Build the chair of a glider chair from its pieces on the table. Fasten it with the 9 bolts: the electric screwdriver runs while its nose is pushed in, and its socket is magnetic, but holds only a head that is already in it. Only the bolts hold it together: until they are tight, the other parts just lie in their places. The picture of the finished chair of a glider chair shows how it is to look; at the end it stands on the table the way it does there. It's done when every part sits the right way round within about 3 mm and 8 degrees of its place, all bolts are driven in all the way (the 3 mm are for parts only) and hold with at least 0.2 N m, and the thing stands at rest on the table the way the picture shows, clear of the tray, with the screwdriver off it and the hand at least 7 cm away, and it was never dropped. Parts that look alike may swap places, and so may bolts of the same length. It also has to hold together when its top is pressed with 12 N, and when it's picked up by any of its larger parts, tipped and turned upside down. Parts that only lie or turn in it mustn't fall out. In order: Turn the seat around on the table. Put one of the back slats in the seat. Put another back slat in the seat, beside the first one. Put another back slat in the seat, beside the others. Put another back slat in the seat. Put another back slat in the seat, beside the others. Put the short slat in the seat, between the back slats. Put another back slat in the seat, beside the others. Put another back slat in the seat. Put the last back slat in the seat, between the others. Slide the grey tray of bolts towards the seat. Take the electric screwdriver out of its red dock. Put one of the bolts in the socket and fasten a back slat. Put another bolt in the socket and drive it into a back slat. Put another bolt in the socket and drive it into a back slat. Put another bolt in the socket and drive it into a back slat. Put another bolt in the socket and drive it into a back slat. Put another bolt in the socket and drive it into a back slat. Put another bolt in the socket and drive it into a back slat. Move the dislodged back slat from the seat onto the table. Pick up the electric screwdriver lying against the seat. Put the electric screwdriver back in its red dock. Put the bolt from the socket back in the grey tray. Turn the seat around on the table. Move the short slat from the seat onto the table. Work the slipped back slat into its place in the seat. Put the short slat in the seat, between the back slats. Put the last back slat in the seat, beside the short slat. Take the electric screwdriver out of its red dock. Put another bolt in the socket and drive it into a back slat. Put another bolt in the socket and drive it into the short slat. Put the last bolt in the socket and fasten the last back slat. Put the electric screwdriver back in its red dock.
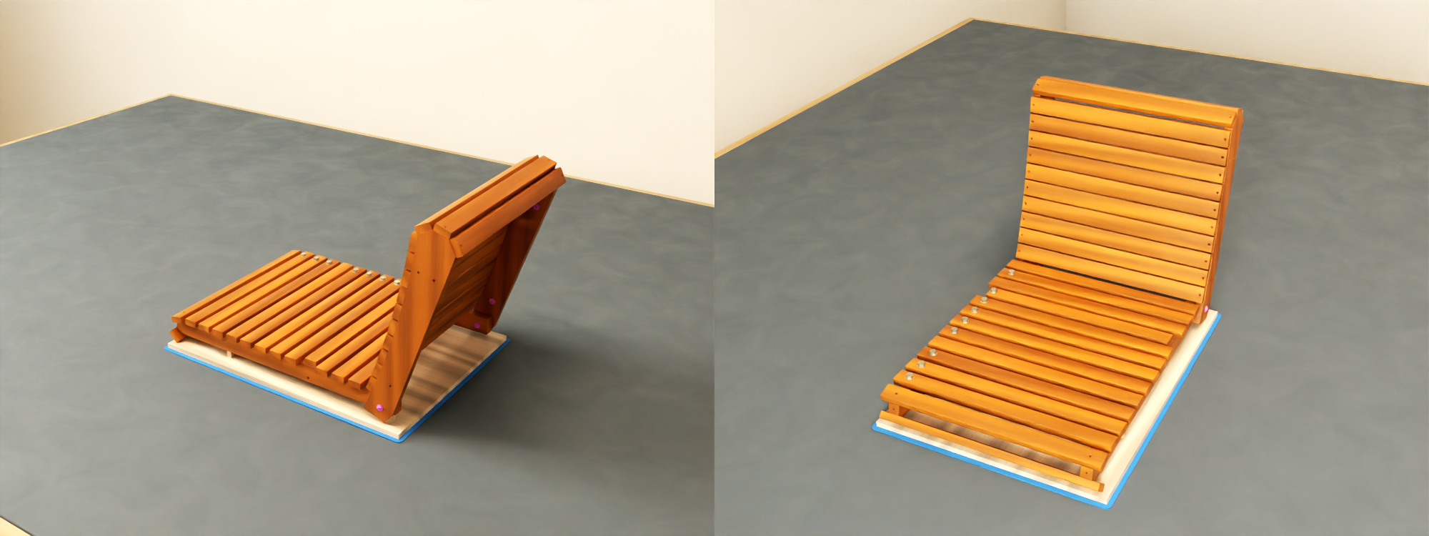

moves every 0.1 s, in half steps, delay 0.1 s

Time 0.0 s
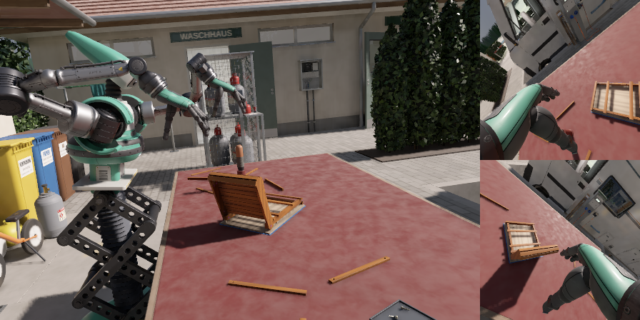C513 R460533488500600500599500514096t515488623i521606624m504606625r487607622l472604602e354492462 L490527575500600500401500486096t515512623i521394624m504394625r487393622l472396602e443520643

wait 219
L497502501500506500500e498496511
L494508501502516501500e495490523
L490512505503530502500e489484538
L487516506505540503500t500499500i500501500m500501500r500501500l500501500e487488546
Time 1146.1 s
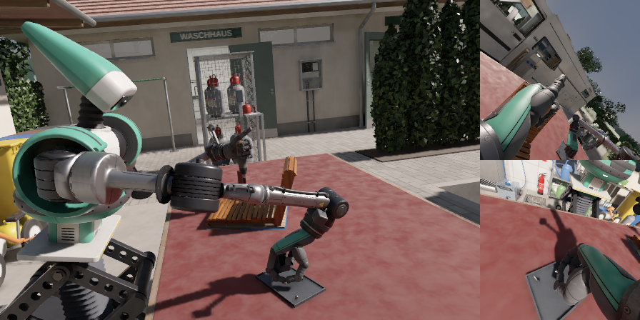C513 R519618420490595470405500531000t518541605i519554607m507545563r490542556l478542551e477548401 L500556537512493401402515487000t566405579i521458576m505458577r489465573l472457575e391593574

hold
Rr500501500
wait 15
Rt501504497
hold
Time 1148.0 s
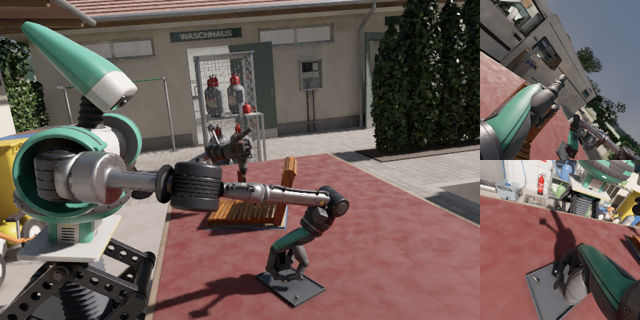C513 R519617420490595470405499531000t518541605i520553607m507545563r490543556l478542551e477548401 L500556537512493401402515487000t566405579i521458576m505458577r489465573l472457575e391593574

hold
hold
Rt501505498
Ri500496498
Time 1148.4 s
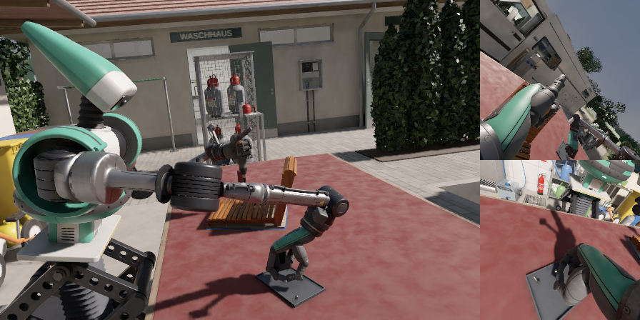C513 R519617420490595470405499531000t518540605i520553607m507545563r490543556l478542551e477548401 L500556537512493401402515487000t566405579i521458576m505458577r489465573l472457575e391593574

hold
hold
hold
hold
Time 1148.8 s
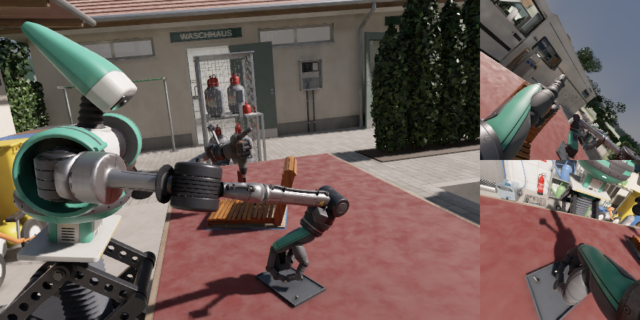C513 R519617420490595470405499531000t518541606i519553607m507545563r490543556l478542551e477548401 L500556537512493401402515487000t566405579i521458576m505458577r489465573l472457575e391593574

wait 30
Ri501495497
hold
hold
R497494501500502500500t501507496i501493496m500500501 L497496498
R495484504500504500500t502513492i503488492r500500501l500500501 L492488495501502498500
R489478510497512501500t502516489i503485489 L484480487498506496500
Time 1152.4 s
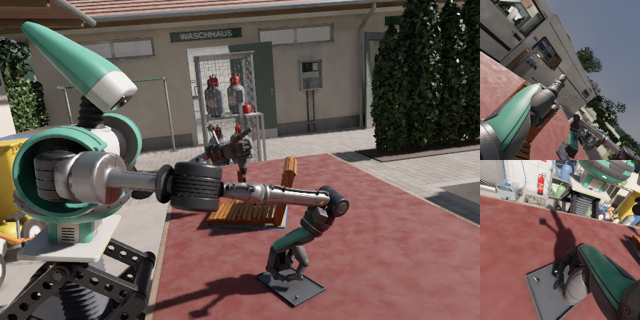C513 R519617420490595470405499531000t518541606i519553607m507545563r490543556l478542551e477547401 L500556537512493401402515487000t566405579i521458576m505458577r489465573l472457575e391593574

R476486522491524503500 L475478476495514492500
R461500537487538506500t503517489i504484489m500500499r500500499l501500499 L464482467493518488500
R451510549482548510500t502517489e496504488 L455482456493524486500
R446512558478554512500 L446482448489528483500
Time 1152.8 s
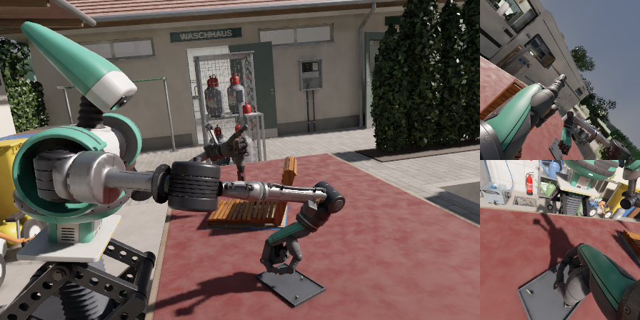C513 R515615425483593467411500545000t518541606i519553607m507545563r490543557l478542552e476547398 L495553533504489401402519494000t566405579i521458576m505458577r489465573l472457575e391595572

R443506561476556515500 L439480443488530482500
R443502561475556517500 L436482441488532482500
R444496559475556520500 L437482440489532481500
R444492559473554523500e497502486 L438482441487532480500
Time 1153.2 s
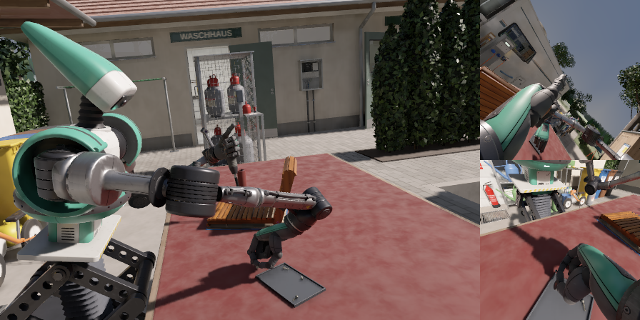C513 R503616436462584463434503575000t518541606i519553608m507545563r490543556l478542551e475548396 L483549523483482403405531511000t566405579i521458576m505458577r489465573l472458575e391600565

R447486556474554526500i504484488 L438482441487532480500e507520467
R449480555472552527500 L437482440489532481500
R453472553471550529500 L438480438489532481500
R453470553471548534500e492510483 L438482438489532481500
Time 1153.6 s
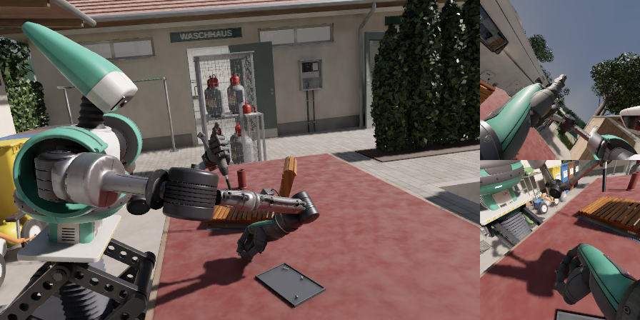C513 R492613448435569467464510593000t518541606i519553608m507545562r490543556l478542551e475548393 L470545511460477411415545527000t566405579i521458576m505458577r489465573l472458575e392604558

R458464549471546534500e490516479 L440482439489530481500
R462462547470544535500e488520475 L442484443489528481500
R466460545471540534500e488518478 L447488446489526483500
R469464540474536533500e487524480 L455494449491524485500
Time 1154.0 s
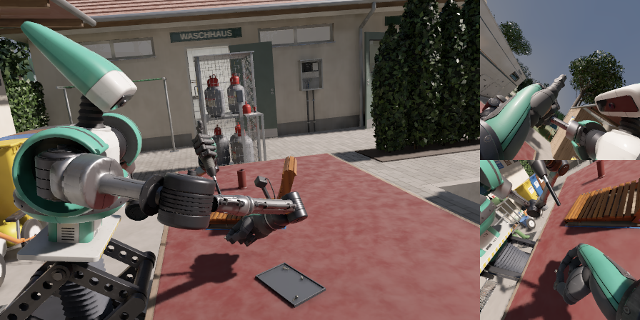C513 R482605459414546479490525596000t518541606i519553608m507545562r490543556l478542551e473551390 L457542499440476424428557539000t566405579i521458576m505458577r489465573l472458575e394607551

R475464534476530530500e486524481 L464500453494520487500
R481468526477524528500 L474508459495516490500
R484472521482520524500 L490516467497510493500
R488476518484516521500e493508488 L499520476
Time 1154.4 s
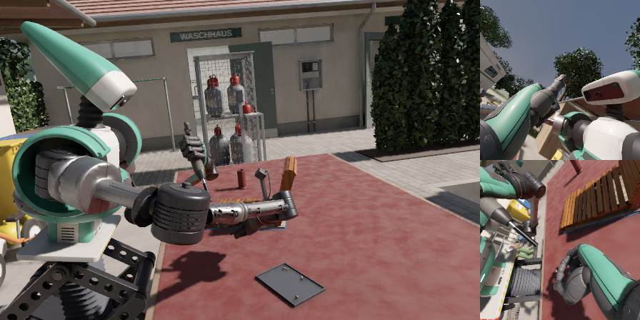C513 R476597467403522494503542590000t518541606i519553608m507545562r490543556l478542551e471554386 L448543489427477436440566545000t566405579i521458576m505458577r489465573l472458575e396609544

R491482513489514517500 L505520482499502497500
R493488510492510512500 L505516489
hold
hold
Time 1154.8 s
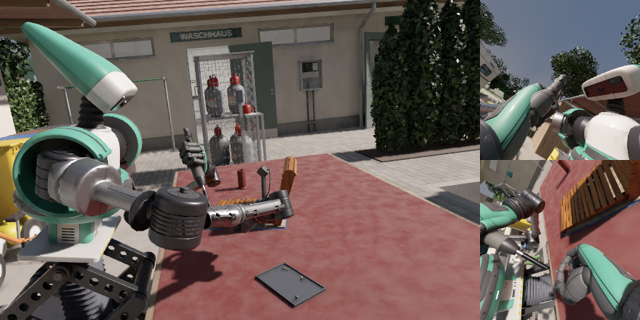C513 R475593469401512501507549587000t518541606i519553608m507545562r490543556l478542551e470556384 L449546486425477437441567546000t566405579i521458576m505458577r489465573l472458575e397610542

L498498499
hold
L498498499499500497500
hold
hold
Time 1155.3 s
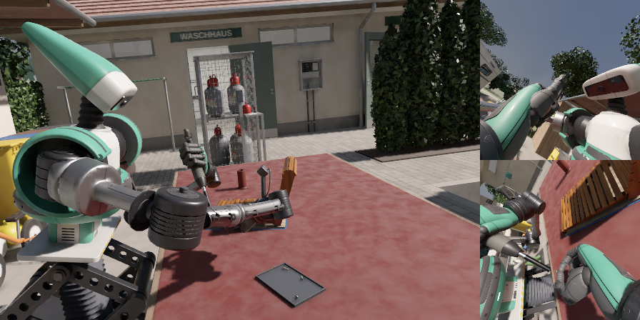C513 R475593470401511501507549587000t518541606i519553608m507545562r490543556l478542551e470556384 L449547486425478437441567546000t566405579i521458576m505458577r489465573l472458575e397610542

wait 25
R498498499
R497498498502508497500
R497496498503516492500
R496496495505522489500
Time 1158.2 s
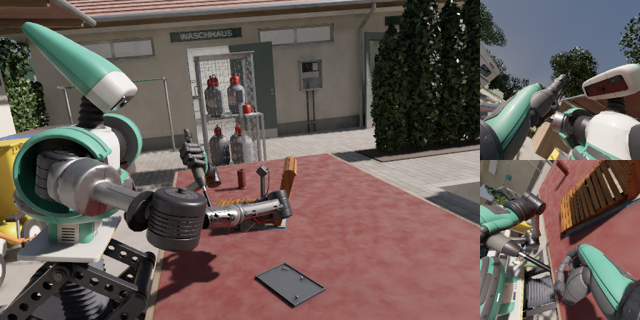C513 R474593470401513505510548587000t518541606i519553608m507545562r490543556l478542551e469556383 L449547486425478437442567546000t566405579i521458576m505458577r489465573l472458575e397610542

R498496496507524486500
R498496496510526485500
R498496499510528485500
R497496498510528485500
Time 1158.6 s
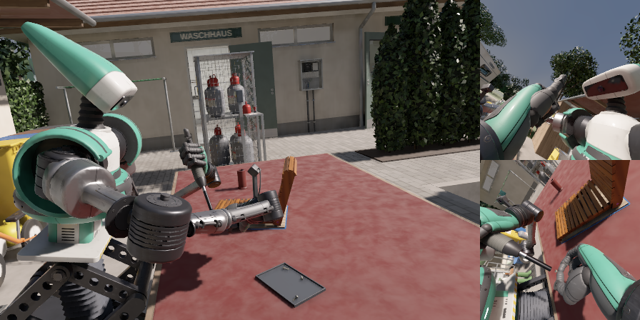C513 R474592470405521522529542586000t518541606i519553608m507545562r490543556l478542551e464555374 L449547486425478437442567546000t566405579i521458576m505458577r489465573l472458575e397610542

R497496498509530482500
R497496498509530482500
R495496497509530482500
R495496497511530483500
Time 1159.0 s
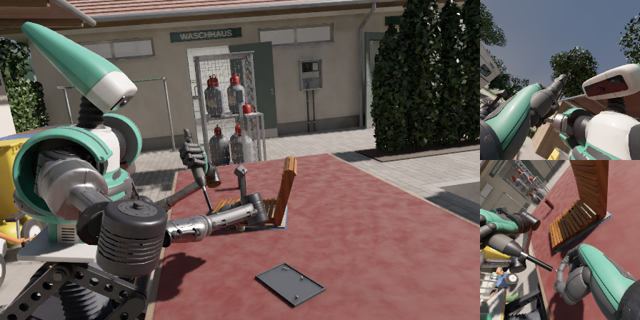C513 R474592470414530542550532580000t518541606i519553608m507545562r490543556l478542551e456554364 L449547486425478437442567546000t566405579i521458576m505458577r489465573l472458575e397610542

R497496498512530482500
R497498498511528483500
R497498498509528482500
R497498498508526484500
